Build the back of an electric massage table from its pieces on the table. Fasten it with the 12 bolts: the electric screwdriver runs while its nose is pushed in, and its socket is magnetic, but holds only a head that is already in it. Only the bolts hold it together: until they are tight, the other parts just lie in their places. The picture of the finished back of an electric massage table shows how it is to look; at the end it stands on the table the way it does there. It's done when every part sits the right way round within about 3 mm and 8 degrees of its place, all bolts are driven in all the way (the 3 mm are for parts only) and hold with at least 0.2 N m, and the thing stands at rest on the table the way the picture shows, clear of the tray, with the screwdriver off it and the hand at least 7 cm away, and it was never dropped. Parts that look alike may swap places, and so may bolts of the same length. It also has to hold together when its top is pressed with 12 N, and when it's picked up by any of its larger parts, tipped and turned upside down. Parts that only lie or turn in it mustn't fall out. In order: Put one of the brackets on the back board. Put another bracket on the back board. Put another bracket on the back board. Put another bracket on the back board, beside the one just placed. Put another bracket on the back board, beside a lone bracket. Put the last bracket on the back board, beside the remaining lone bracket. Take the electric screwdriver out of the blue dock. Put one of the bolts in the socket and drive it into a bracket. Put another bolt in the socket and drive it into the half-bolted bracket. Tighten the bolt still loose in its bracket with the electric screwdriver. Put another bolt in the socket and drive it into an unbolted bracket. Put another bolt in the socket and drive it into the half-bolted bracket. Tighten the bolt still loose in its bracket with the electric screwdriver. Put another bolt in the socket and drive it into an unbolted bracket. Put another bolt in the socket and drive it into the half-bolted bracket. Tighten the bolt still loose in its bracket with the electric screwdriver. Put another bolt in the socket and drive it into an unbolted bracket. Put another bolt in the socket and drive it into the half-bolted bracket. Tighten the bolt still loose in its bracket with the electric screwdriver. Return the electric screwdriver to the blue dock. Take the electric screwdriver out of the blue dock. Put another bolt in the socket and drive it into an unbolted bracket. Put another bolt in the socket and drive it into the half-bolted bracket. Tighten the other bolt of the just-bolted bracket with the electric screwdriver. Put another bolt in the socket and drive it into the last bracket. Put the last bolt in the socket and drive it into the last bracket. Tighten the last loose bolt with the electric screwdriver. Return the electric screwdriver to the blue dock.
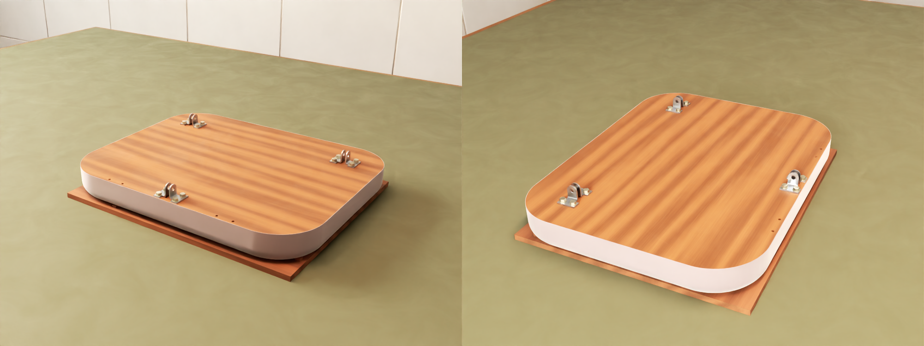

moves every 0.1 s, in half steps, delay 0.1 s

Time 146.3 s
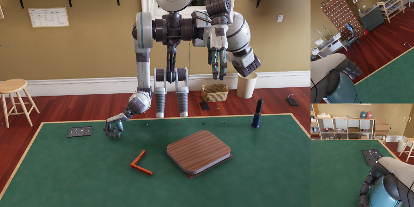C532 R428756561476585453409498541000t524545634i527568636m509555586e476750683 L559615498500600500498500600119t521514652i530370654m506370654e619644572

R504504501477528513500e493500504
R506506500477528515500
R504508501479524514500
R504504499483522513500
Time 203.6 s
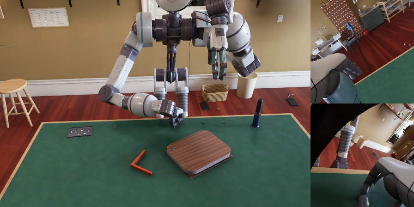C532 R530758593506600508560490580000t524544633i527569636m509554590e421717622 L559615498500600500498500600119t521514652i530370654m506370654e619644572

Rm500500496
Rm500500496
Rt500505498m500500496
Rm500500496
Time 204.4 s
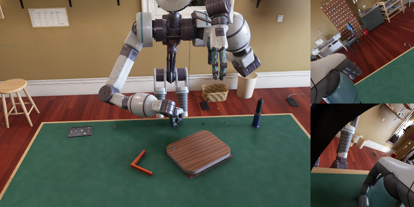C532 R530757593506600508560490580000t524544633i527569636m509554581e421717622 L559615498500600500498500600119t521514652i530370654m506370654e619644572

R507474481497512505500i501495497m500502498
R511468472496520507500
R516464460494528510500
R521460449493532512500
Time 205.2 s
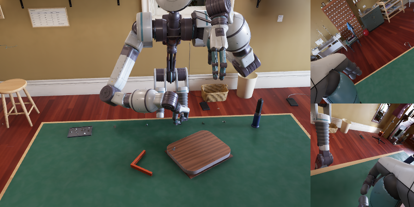C532 R535744578495600502583503556000t524544633i527569636m509556578e425713613 L559615498500600500498500600119t521514652i530370654m506370654e619644572

R524452437494538508500
R524454437493540506500
R524456437493540506500
R522462438493540504500
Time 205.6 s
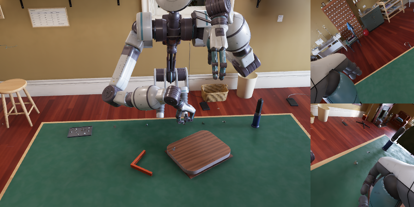C532 R540735565489599501595510531000t524544633i527569636m509556578e431710606 L559615498500600500498500600119t521514652i530370654m506370654e619644572

R522466436492538502500
R524472435494538502500
R523478433494540502500
R524488435494540500500
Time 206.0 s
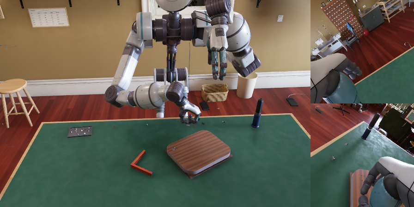C532 R545727550486599501599514500000t524544633i527569636m509556578e438707600 L559615498500600500498500600119t521514652i530370654m506370654e619644572

R523496433493540498500
R523504433493540496500
R523512433493540496500
R521520434493538496500
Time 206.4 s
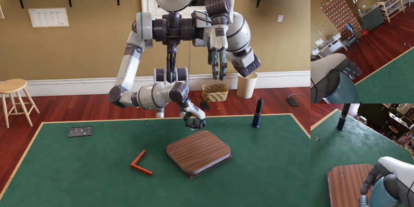C532 R550726536488599502595512471000t524544633i527569636m509556578e444707598 L559615498500600500498500600119t521514652i530370654m506370654e619644572

R523524432492538494500
R523528432492538492500
R523532432492538492500
R523534432491538490500
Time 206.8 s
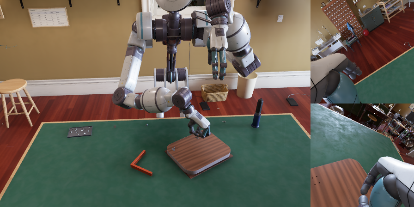C532 R554730524492600501586508449000t524544633i527569636m509556578e449709598 L559615498500600500498500600119t521514652i530370654m506370654e619644572

R524532429489538491500
R522532430489538489500
R521528434491536488500
R520526443491532488500
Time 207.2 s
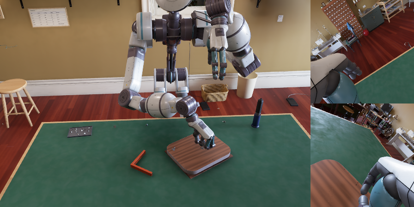C532 R560737507500600498566498425000t524544633i527569636m509556578e460713599 L559615498500600500498500600119t521514652i530370654m506370654e619644572

R514518455491524490500
R510516470492516494500
R504510484495510497500
R503508495
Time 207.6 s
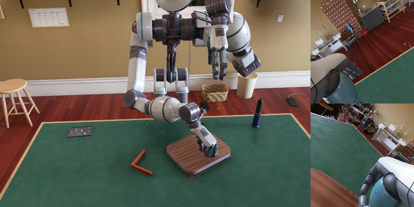C532 R563740498505600493554492416000t524544633i527569636m509556578e465715600 L559615498500600500498500600119t521514652i530370654m506370654e619644572

hold
hold
hold
Re523518516
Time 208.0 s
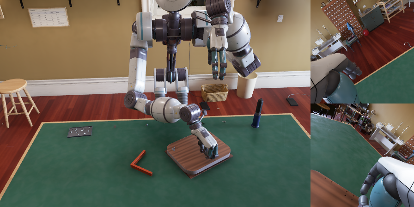C532 R563741498505600493553491415000t524544633i527569636m509556578e465716600 L559615498500600500498500600119t521514652i530370654m506370654e619644572

hold
hold
hold
hold
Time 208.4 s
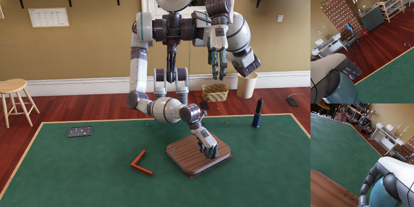C532 R563741498505600493553491416000t524544633i527569636m509556578e468718602 L559615498500600500498500600119t521514652i530370654m506370654e619644572

hold
hold
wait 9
R502500501
R506500500
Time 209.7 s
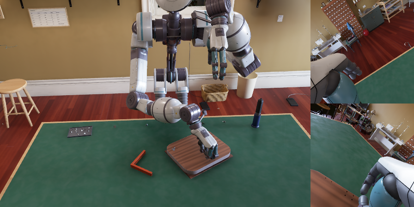C532 R563741498505600492553491416000t524544633i527569636m509556578e468718602 L559615498500600500498500600119t521514652i530370654m506370654e619644572

R513500501
R517502502
R519506503
R518512503
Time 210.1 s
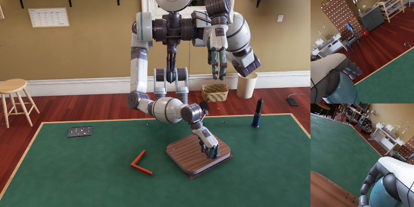C532 R565741498505600492553491416000t524544633i527569636m509556578e470718602 L559615498500600500498500600119t521514652i530370654m506370654e619644572

R513516503
R509518502
R504518501
R502518501
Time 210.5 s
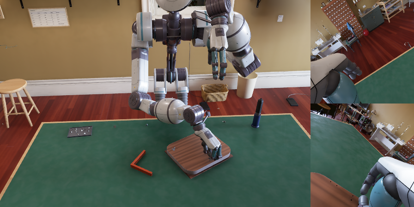C532 R568744499505600493553491415000t524544633i527569636m509556578e472719603 L559615498500600500498500600119t521514652i530370654m506370654e619644572

R500516500
R500514500
R500510500
R500508500
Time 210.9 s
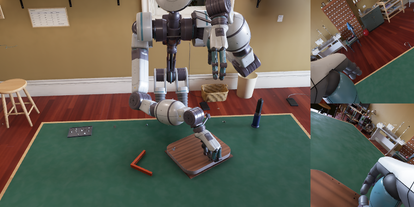C532 R568747499505600492553491416000t524544633i527569636m509556578e472719604 L559615498500600500498500600119t521514652i530370654m506370654e619644572

R500504500
Rt500504498i500496498
Rt500501499i500499499
Rt500499500i500501500
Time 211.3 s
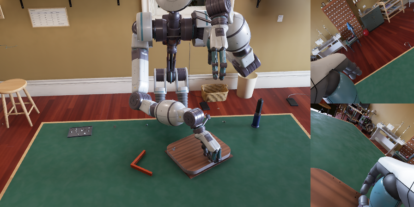C532 R568748499505600492553491416000t524544633i527568636m509556578e472720604 L559615498500600500498500600119t521514652i530370654m506370654e619644572

hold
Rt500498500i500502500
Rt500496500i499505500m500499505
Rt500494500i499508500m500498509
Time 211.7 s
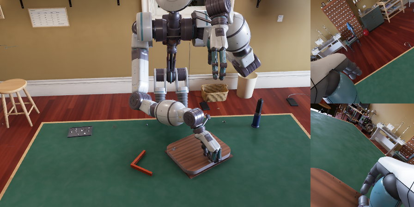C532 R568748499505600492553491416000t524543633i527570636m509556578e472720604 L559615498500600500498500600119t521514652i530370654m506370654e619644572

Rt500494500i499508500m500498509
Rt500497500m500500507
Rm500501505
Rt500501500m500501504
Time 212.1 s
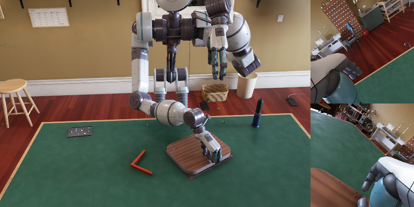C532 R568748499505600492553491416009t524537633i526579636m509554589e472720604 L559615498500600500498500600119t521514652i530370654m506370654e619644572

hold
hold
R500496500
R500490500
R494480500
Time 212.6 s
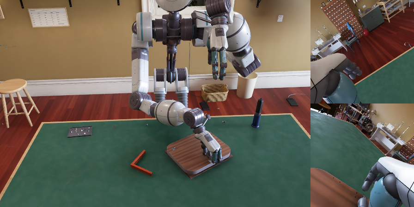C532 R568748499505600492553491416009t524538633i526579636m509555592e472719604 L559615498500600500498500600119t521514652i530370654m506370654e619644572

R487474497
R482472497
R481474497
R481482497
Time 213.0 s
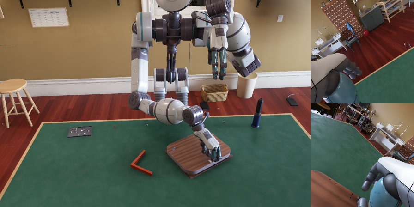C532 R566743499505600492553491416009t524538633i526579636m509555592e471719603 L559615498500600500498500600119t521514652i530370654m506370654e619644572

R482490497
hold
hold
R500500500
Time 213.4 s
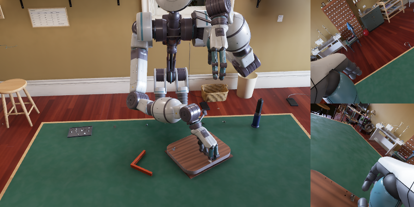C532 R563741498505600492553491416009t524538633i526579636m509555592e468718603 L559615498500600500498500600119t521514652i530370654m506370654e619644572

hold
Re572540544
hold
hold
hold
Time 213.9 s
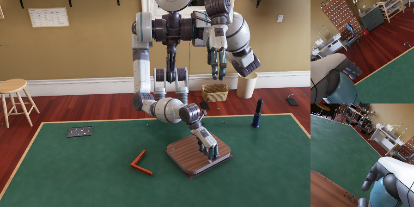C532 R563741498505600493553491416009t524538633i526579636m509555592e477723608 L559615498500600500498500600119t521514652i530370654m506370654e619644572

hold
hold
hold
hold
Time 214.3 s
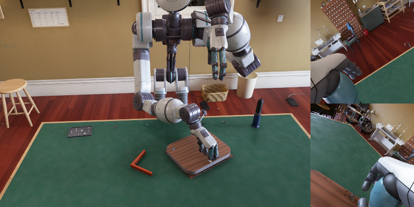C532 R563741498505600492553491416009t524538633i526579636m509555592e477723608 L559615498500600500498500600119t521514652i530370654m506370654e619644572

hold
hold
hold
hold
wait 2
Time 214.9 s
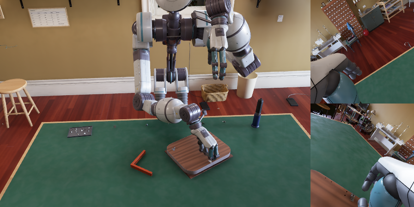C532 R563741498505600492553491416009t524538633i526579636m509555592e477723608 L559615498500600500498500600119t521514652i530370654m506370654e619644572

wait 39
Ri500499500
R493498506t500504500i500495500
R485494514t500501500i500498499e471502502
R471492529501504498500t501503499i501496498m500500497e440500500
R458490543503506497500t501504498i501496498m500499496e411494500
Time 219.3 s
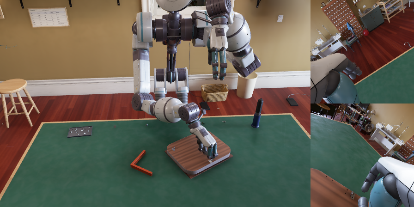C532 R560740501505600492552491415005t524540633i527576635m509555592e472723608 L559615498500600500498500600119t521514652i530370654m506370654e619644572

R442492560505506496500m500500496e392494509
R430496571505506496500m500500496
R426500576505506495500t500502500i500499500m500500496
R426502578507506494500t499498502i499503502m500499500e423524560
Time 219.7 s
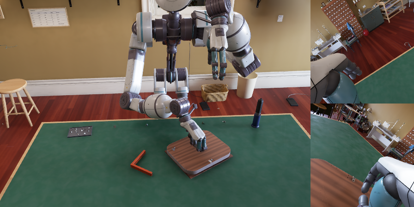C532 R547738515508600494548491413000t525544631i527572634m509555586e452725615 L559615498500600500498500600119t521514652i530370654m506370654e619644572

R423502575507506496500t499498502i499502502m500500507
R421504574507506496500
R421506574505506496500
R423506575505508496500
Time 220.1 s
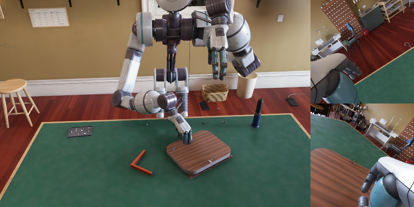C532 R532739530511599497543492410001t524542633i527574636m509554593e437729629 L559615498500600500498500600119t521514652i530370654m506370654e619644572

R422506577505508496500
R422508579507506496500
R422510577507506496500
R421510576505508496500
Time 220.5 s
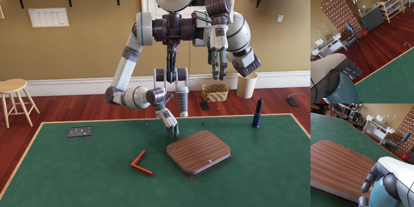C532 R516740546514599499539494408002t524542633i527574636m509555593e422730645 L559615498500600500498500600119t521514652i530370654m506370654e619644572

R421512576505508495500
R424512577505506495500
R424512577505506496500
R426512578505506496500
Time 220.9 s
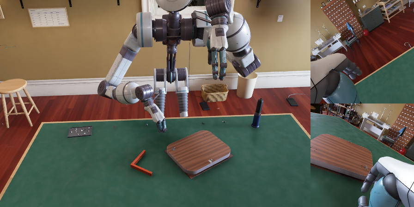C532 R503742560518598500534494406002t524542633i527574636m509555593e410728660 L559615498500600500498500600119t521514652i530370654m506370654e619644572

R426514576505508496500
R424516577505508495500
R424520577505508495500
R426524578505506496500
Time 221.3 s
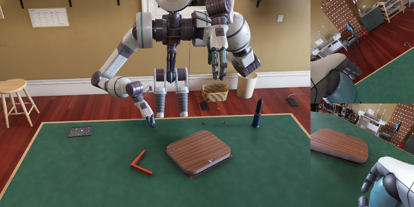C532 R486745578522598502528496404002t524542633i527574636m509555593e392716687 L559615498500600500498500600119t521514652i530370654m506370654e619644572

R434526570503506497500
R443526557503506497500
R457524541503504497500
R470520527
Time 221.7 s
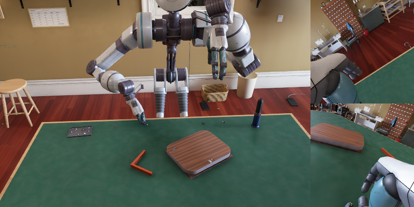C532 R474750590524597503524497403002t524542633i527574636m509555593e384704705 L559615498500600500498500600119t521514652i530370654m506370654e619644572

R483512515500502500500
hold
hold
R500502500
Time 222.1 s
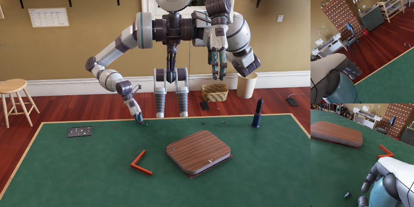C532 R472752592524597503523497403002t524542633i527574636m509555593e383702708 L559615498500600500498500600119t521514652i530370654m506370654e619644572

hold
hold
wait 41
R502500499
R504500499
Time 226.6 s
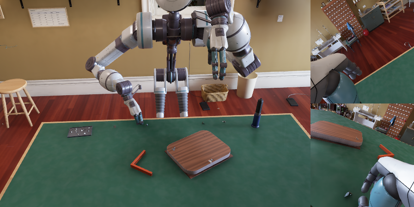C532 R472752592524597503523497403002t524542633i527574636m509555593e383702708 L559615498500600500498500600119t521514652i530370654m506370654e619644572

R510502499
R516506500
R520508499502500499500
R522512498
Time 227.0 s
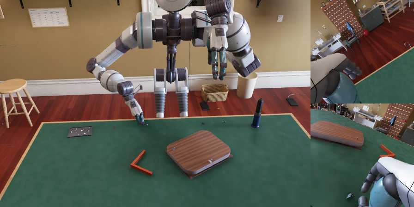C532 R474753592524597503523497403002t524542633i527574636m509555593e384704707 L559615498500600500498500600119t521514652i530370654m506370654e619644572

R520516497
R518520499
R512520499
R504520501
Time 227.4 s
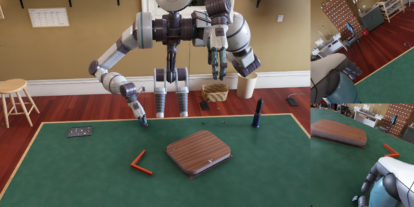C532 R478756592524597504523498403002t524542633i527574636m509555593e388708706 L559615498500600500498500600119t521514652i530370654m506370654e619644572

R500516500
R500512500
Rt500503500i500497500
Rt500506500i501495500
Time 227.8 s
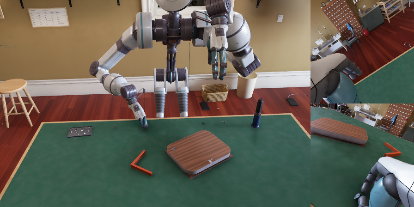C532 R478759591524597504523498403001t524542633i527574636m509555593e389710707 L559615498500600500498500600119t521514652i530370654m506370654e619644572

R500500500i501495500
Rt500504500i501495500
Rt500503500i500495500
Rt500503500
